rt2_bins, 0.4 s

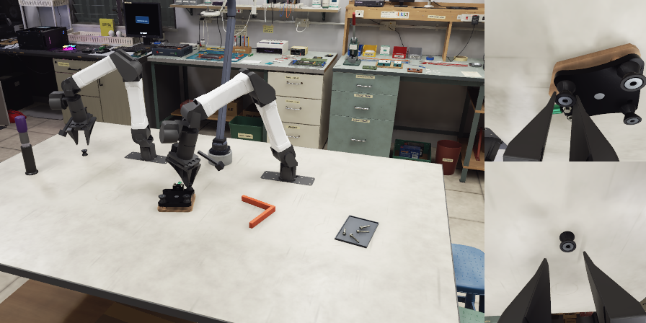R 135 -565 64, -28 -7 -96, 26 -97 0, 44. L 320 16 61, -5 -29 -95, 98 -20 1, 23. Camera 1578 656 777, -86 -30 -41, -33 94 -1

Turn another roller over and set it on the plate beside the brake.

0 128 128 128 128 128 128 104 128 128 124 130 130 128 190
